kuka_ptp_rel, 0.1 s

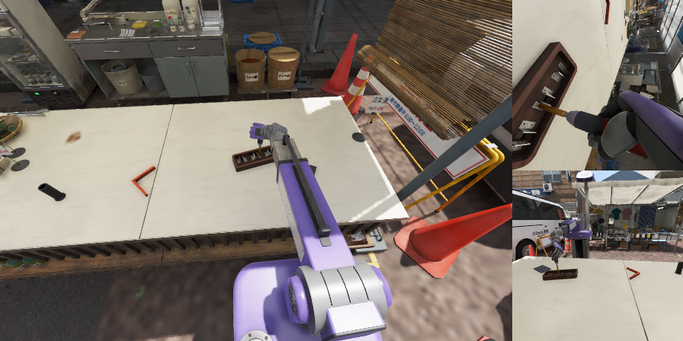R joints -3 80 99 33 -34 -108, 780 76 926, 67 -29 -68, 30 95 -10, 6, tips 16 37 120, 21 59 122, 4 56 122, -12 55 120, -27 56 107. Torso joints 683. Base. Head -5 54. Camera 30 165 1653, 58 -5 -81, -9 -100 0

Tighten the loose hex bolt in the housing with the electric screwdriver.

PTP_REL {A1 0.00, A2 -0.19, A3 0.4, A4 0.15, A5 0.16, A6 -0.18}
GRIP(0.2)
